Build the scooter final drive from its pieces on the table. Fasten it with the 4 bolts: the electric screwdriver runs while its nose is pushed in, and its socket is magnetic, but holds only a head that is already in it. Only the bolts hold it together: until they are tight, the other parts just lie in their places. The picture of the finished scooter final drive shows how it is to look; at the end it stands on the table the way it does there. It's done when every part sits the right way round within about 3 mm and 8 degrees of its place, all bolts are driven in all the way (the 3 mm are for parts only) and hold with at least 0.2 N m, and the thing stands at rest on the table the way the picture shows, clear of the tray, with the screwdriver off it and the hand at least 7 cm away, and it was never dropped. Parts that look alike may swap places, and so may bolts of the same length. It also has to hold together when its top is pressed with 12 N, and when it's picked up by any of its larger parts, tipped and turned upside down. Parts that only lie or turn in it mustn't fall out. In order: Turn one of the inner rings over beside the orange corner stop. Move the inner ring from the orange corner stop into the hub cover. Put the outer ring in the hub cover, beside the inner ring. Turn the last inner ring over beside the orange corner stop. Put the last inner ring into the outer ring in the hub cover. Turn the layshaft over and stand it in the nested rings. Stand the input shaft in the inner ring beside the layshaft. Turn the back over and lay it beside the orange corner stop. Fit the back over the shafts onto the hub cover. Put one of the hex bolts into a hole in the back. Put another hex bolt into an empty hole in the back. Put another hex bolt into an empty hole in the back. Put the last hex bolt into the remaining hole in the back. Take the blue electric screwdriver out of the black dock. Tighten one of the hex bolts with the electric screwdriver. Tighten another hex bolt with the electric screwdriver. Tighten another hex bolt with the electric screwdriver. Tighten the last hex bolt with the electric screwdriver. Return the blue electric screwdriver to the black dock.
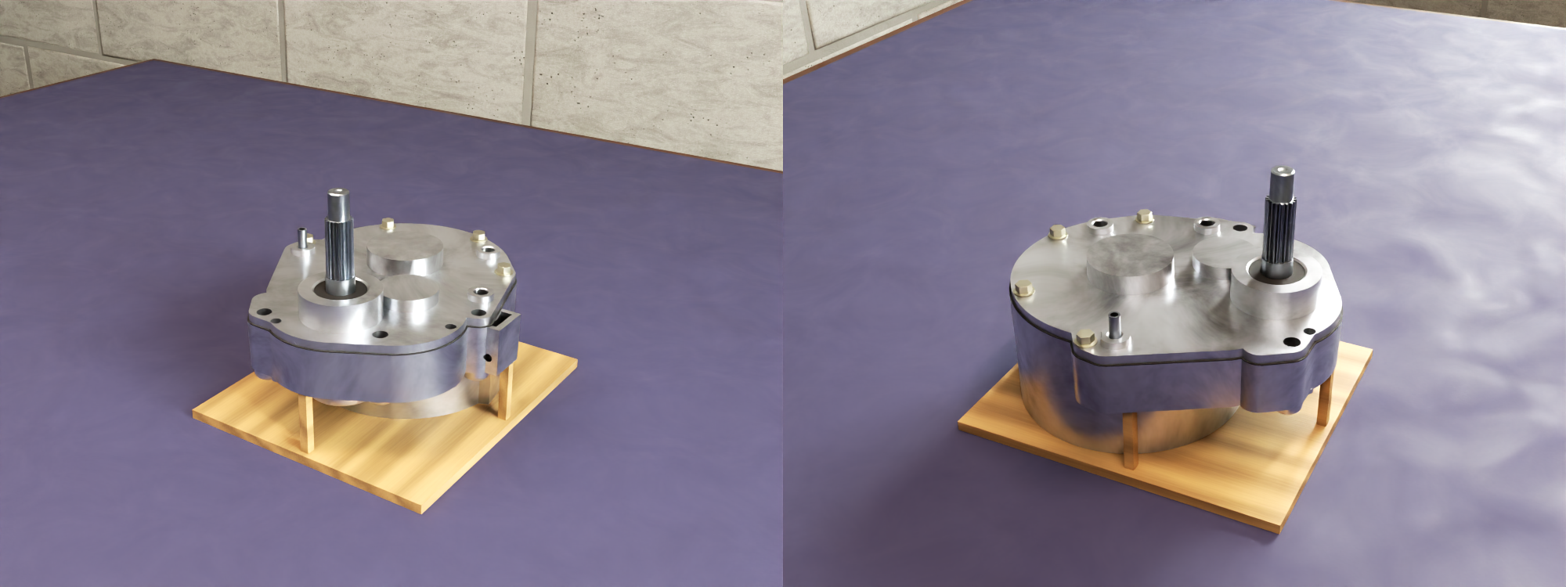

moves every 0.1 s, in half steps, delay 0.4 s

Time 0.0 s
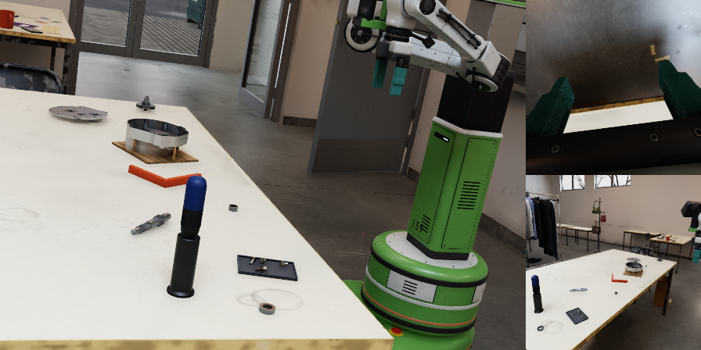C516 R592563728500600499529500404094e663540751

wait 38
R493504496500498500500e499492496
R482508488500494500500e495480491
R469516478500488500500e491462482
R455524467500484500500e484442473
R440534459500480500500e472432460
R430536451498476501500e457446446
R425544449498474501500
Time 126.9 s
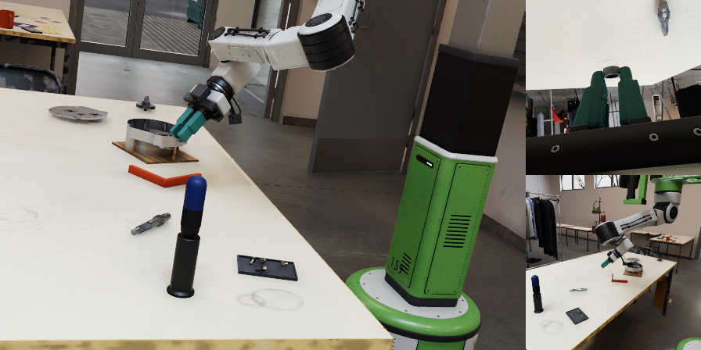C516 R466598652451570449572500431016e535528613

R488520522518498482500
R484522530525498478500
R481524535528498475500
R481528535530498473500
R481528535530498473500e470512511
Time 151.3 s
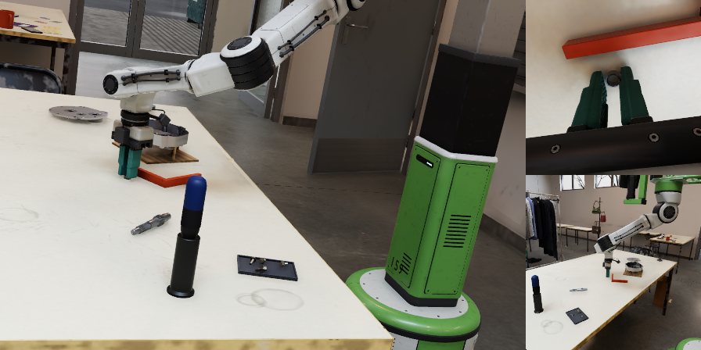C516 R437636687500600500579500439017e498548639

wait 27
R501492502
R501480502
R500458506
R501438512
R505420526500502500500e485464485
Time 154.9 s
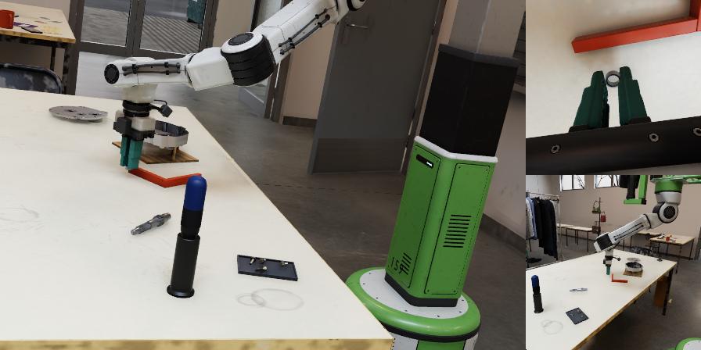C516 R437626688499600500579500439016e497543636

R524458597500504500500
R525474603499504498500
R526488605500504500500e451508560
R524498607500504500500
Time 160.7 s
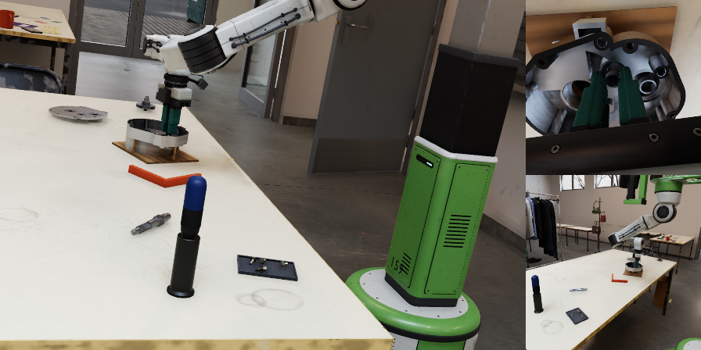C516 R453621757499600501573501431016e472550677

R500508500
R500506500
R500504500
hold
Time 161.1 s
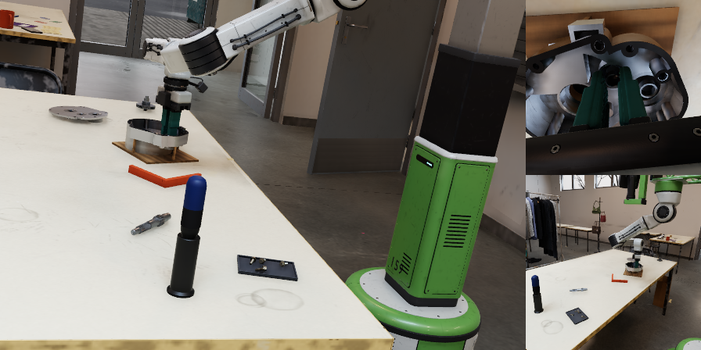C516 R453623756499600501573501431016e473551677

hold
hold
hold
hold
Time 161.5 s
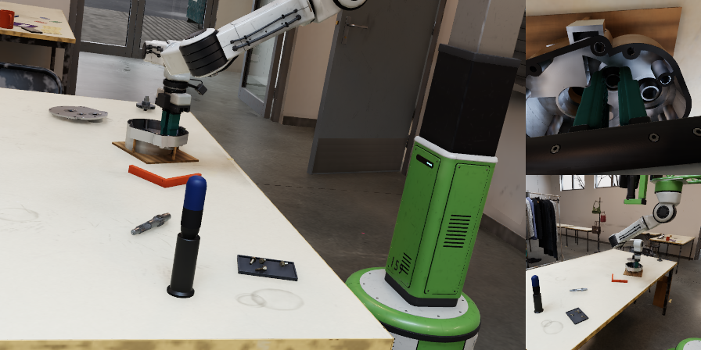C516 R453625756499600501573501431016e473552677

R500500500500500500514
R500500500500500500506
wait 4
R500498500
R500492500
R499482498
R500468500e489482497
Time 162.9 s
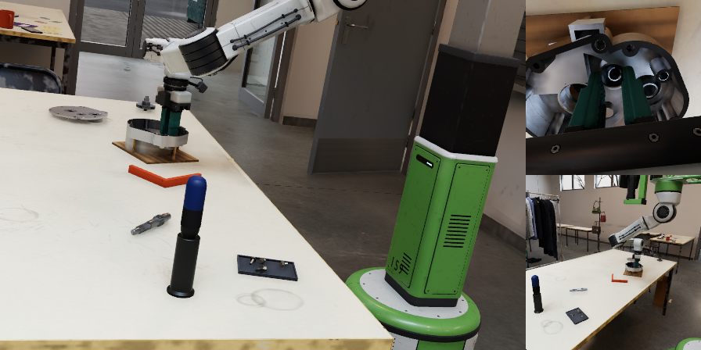C516 R453621756499600501573501431022e472550676

R500474500
R502486499
hold
hold
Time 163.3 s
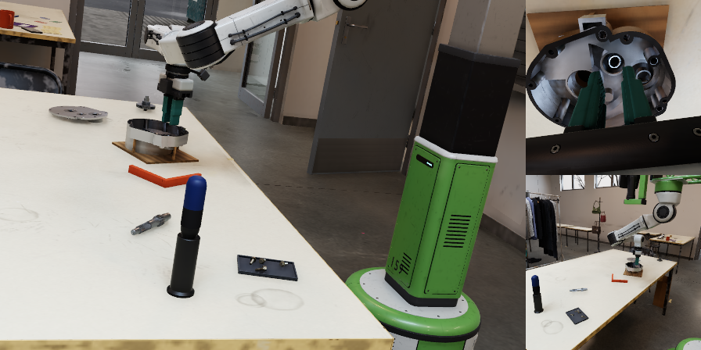C516 R453613756499600501573501431022e471547675

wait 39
B500499500
B500495500
B499489500
B498484500
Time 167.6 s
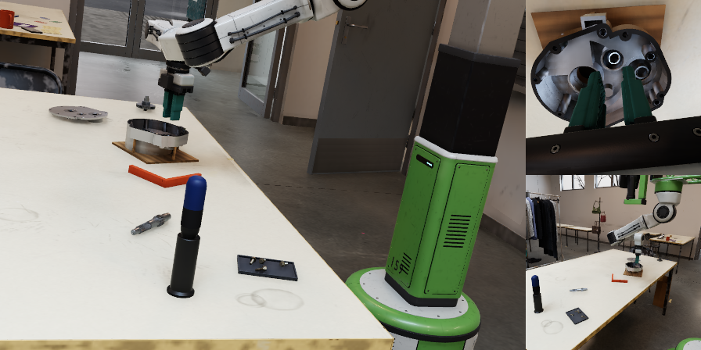C516 R453611756499600501573501431022e470546675

R501498502 B498480500
B498475500
B498469500
B497464500
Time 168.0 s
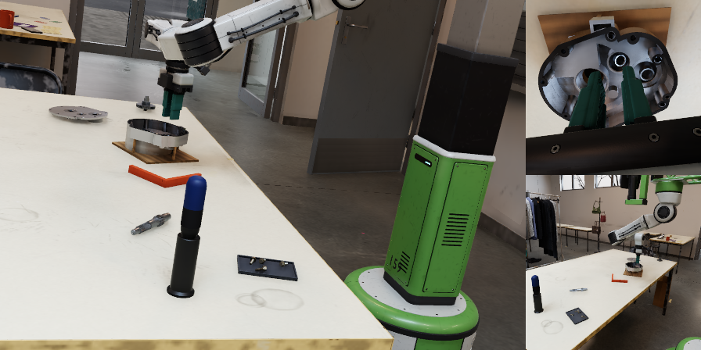C516 R452611760499600501573501431022e470546677

B496461499
B496457499
B496453500
B496449500
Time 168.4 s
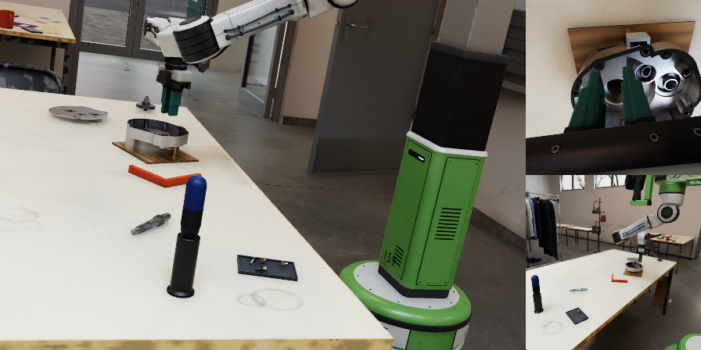C516 R449611774499600501573501431022e467546692

B495446500
B495444500
B495442499
B495441499
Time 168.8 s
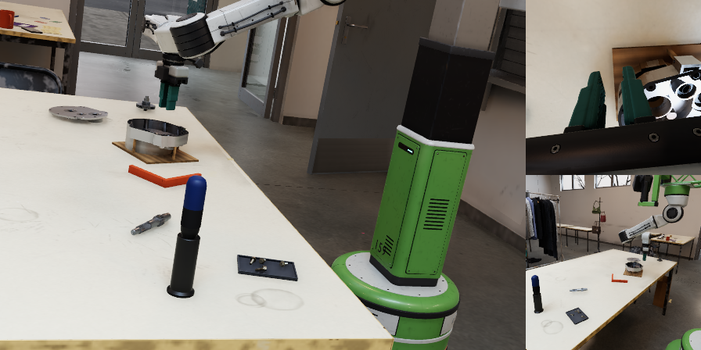C516 R446611791499600501573501431022e464546707

B495440500
R500500500 B495439500
B495438499
B494438499
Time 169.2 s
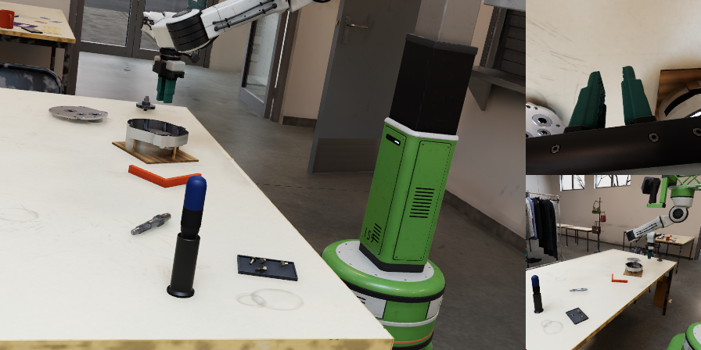C516 R441611815499600501572501431022e459546731

B494439500
B495441500
B496443500
B495445499
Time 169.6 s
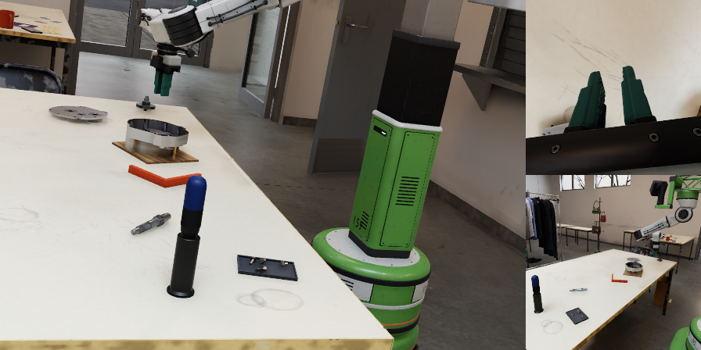C516 R435611845499600501572501431022e452546764

B495447499
B496450500
B496453500
B496457500
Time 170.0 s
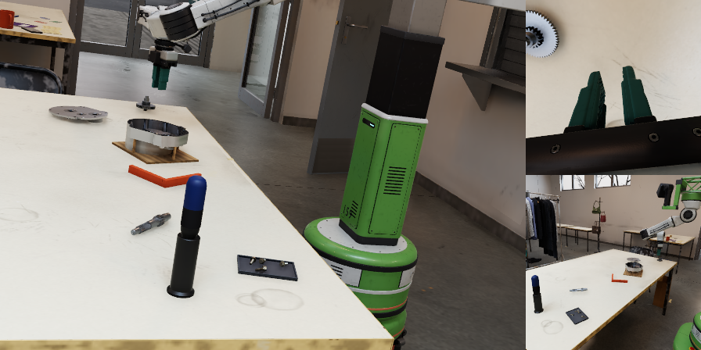C516 R430611867499600501572501431022e448546783

B496461500
B497465499
B498470499
B498475500
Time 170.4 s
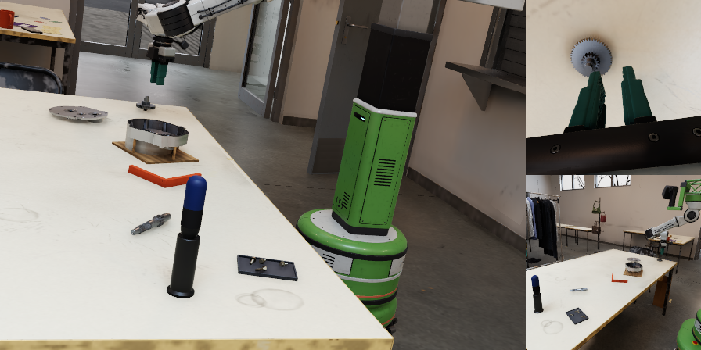C516 R426611891499600501572501431022e443546809

B498480500
B499485500
B499490500
B499495500
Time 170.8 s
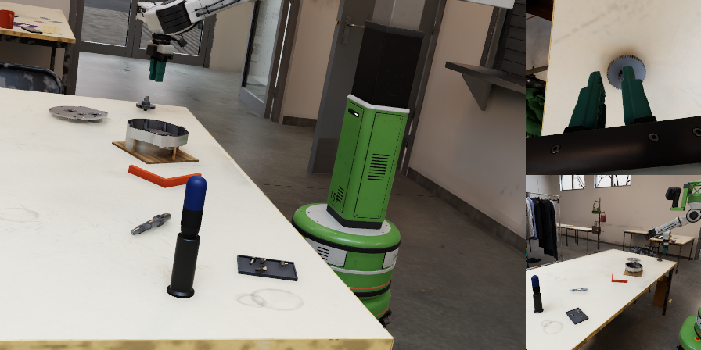C516 R423611904499600501572501431022e440546822

hold
hold
hold
hold
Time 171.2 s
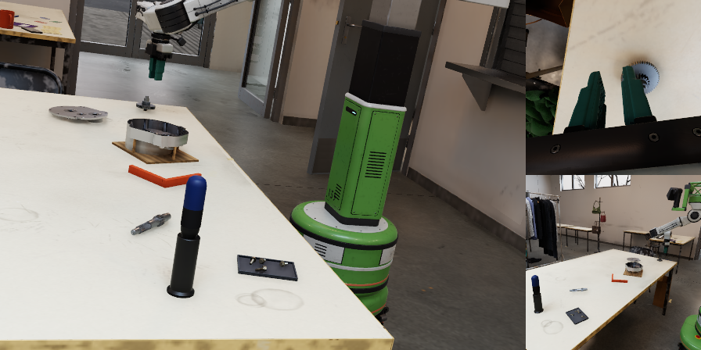C516 R422611909500600501572501431022e439546827

hold
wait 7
R500500500500500500540
R499500498503500497540
R501502496507500494540
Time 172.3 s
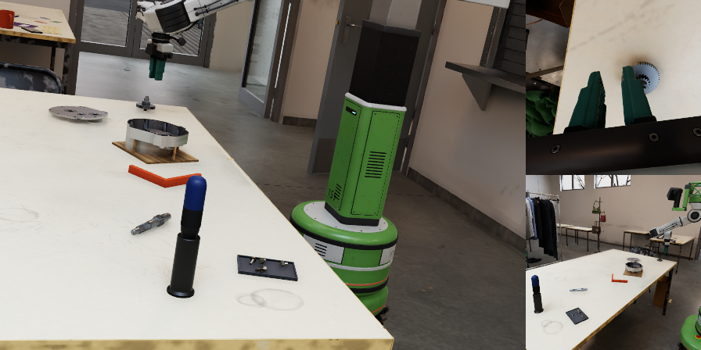C516 R422611909499600501572501431022e439546827

R500506492513500488540
R499508490518500482540
R498510484523500477540
R499510484528500473539
R498510484530498473500
R496510485530498473500
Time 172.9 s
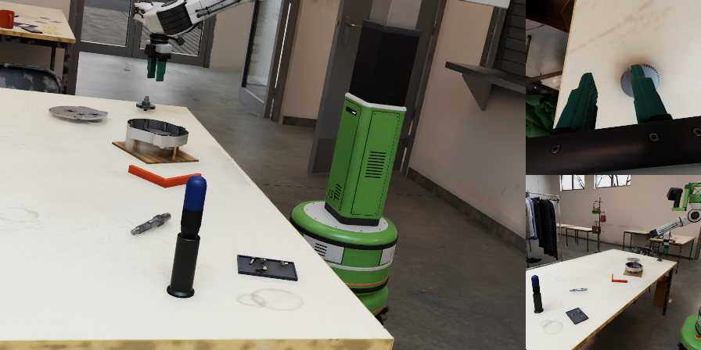C516 R422612907506600507572501431048e442549823

R498510484530500473500
R497508482530500473500e528526490
R499508482528500473500
R496506480528500473500
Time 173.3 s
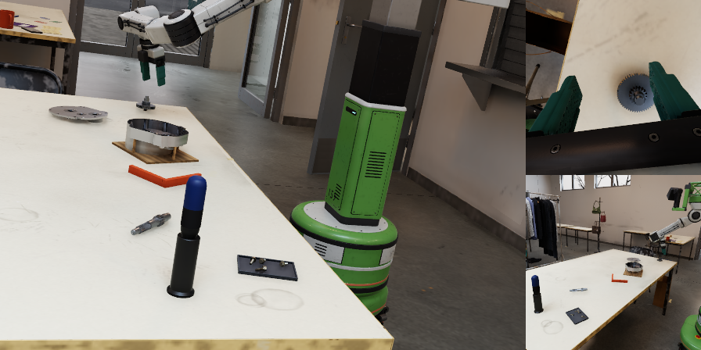C516 R422614904524594526573500431084e450556817

R498508480530500473500
R496510480530500473500
R495514481530500473500
R495518481528500473500
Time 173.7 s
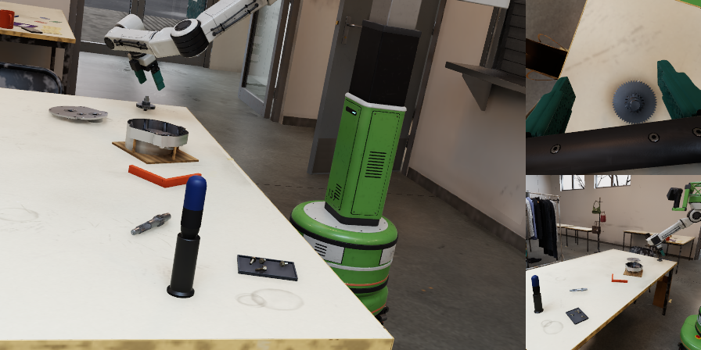C516 R421616900541580544573500431092e456562817

R495522481524500476500
R496524487521500479500
R497520490516500483500
R500514492511500488500
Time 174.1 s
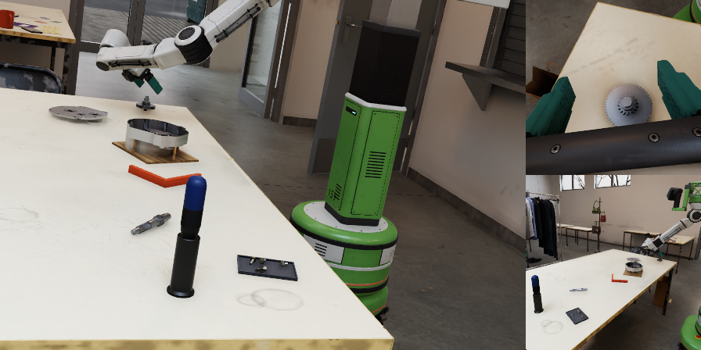C516 R421618897554562557573501431092e457565820

hold
R499502498
hold
hold
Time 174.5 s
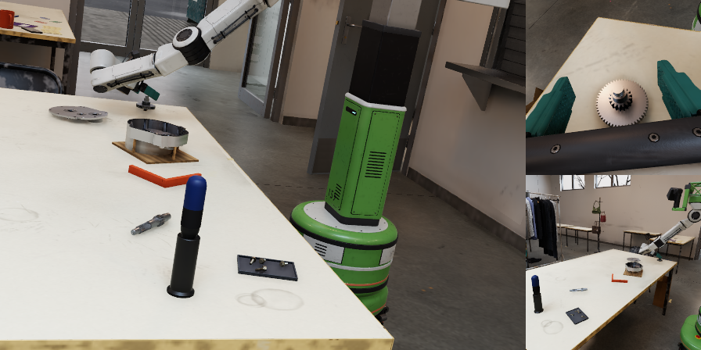C516 R420623893563541566573500431092e455566829

hold
hold
hold
hold
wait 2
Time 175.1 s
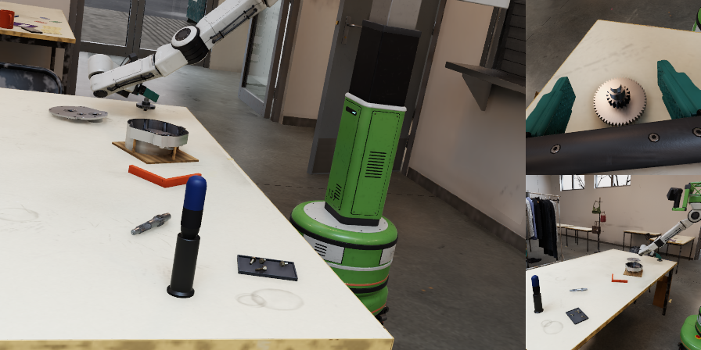C516 R419623893563540567573500431092e454566830

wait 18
R500500500500500500492
R501506502
R502514501
R503524503
R503530503
R502530501
R504526501
R502518499
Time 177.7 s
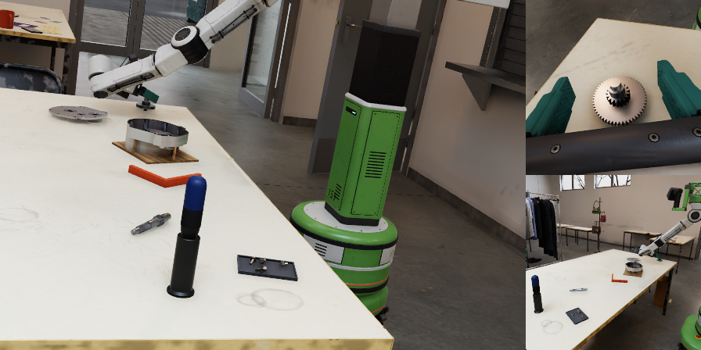C516 R420625893563540567573500431089e454567832

R500510500
hold
hold
R500500500500500500460
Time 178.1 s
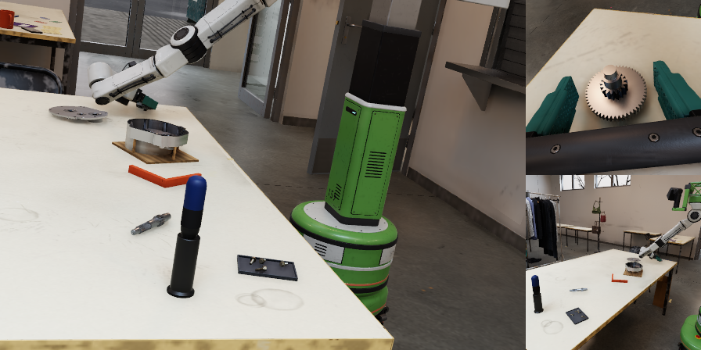C516 R420631893563540567573500431084e453567836

R500500500500500500460
R500500500500500500460
hold
R502498499500500500460
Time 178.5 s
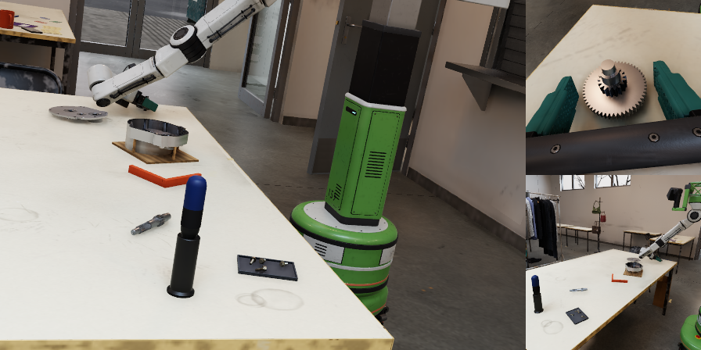C516 R420632893563540567573500431084e452567837

R502498499500500500490
R500498500500500500490
R500498500500500500490
hold
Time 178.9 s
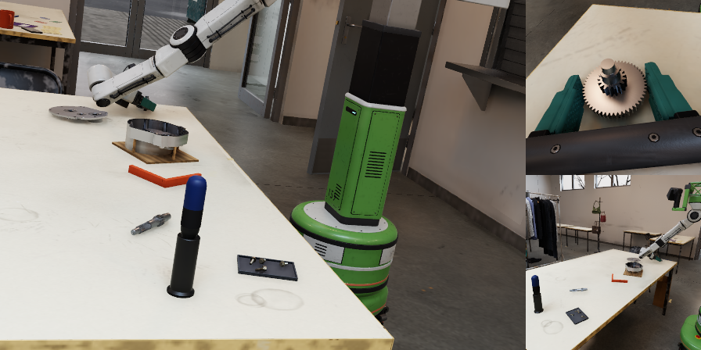C516 R420632893563540567573500431067e452567837

hold
hold
hold
hold
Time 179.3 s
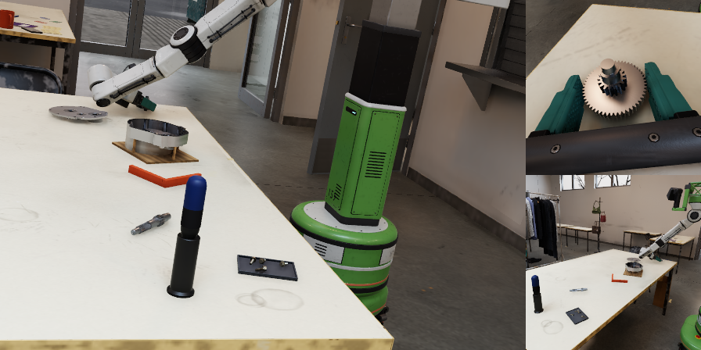C516 R420632893563540567573500431067e453567837

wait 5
R500496500
R499490502497500503500
R499484502491500507500
R500478500487500512500
R501476498482500518500e520496440
R502480499479500521500
R500486500476500524500
R498492501474500526500
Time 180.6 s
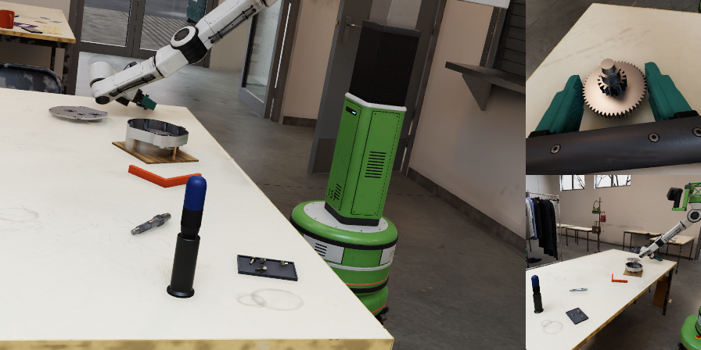C516 R420630893561545565573499431067e455567830

R498496499474500526500
R499498498474500524500e499482467
R502498499472500525500
R502498499472500527500
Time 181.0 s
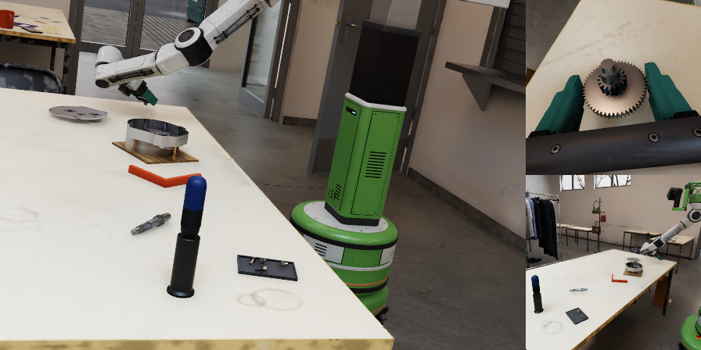C516 R420627893552565556573500431067e458566820

R500498500474500526500
R499500498474500524500
R499498498474500524500
R502498499472500525500e476472496
